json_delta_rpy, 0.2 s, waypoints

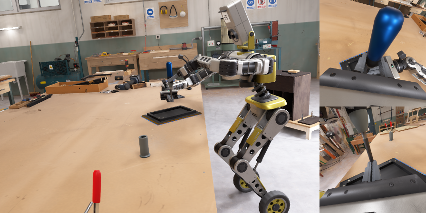R 528 -31 100, 8 99 -12, 100 -9 0, 2. L 528 -21 228, 79 -36 -50, -42 -91 0, 34. Base. Camera 937 1622 521, -19 -95 -26, -97 22 -8

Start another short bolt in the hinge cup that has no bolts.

{"right": {"position": {"x": -0.6, "y": 0.4, "z": 0.9}, "rotation": {"roll": 0.4, "pitch": -0.2, "yaw": 0.1}, "grip": 0.04}, "left": {"position": {"x": 0.3, "y": 0.3, "z": -5.7}, "rotation": {"roll": -0.3, "pitch": 0.2, "yaw": -0.8}, "grip": 0.22}, "base": {"forward": 0.0, "left": -0.1, "turn_left": 0.0}}
